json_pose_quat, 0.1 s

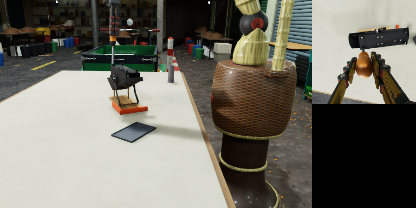R 709 -10 340, 2 8 -100, -41 91 7, 36. Base. Camera 455 1289 400, 3 -95 -31, -100 -3 1
{"arm": {"position": [0.709, -0.010, 0.340], "rotation": [0.021, -0.211, 0.977, 0.039], "gripper": 0.036}, "base": [0.000, 0.000, 0.000]}

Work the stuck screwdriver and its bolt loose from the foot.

{"arm": {"position": [0.707, -0.006, 0.332], "rotation": [0.009, -0.210, 0.977, 0.036], "gripper": 0.020}}
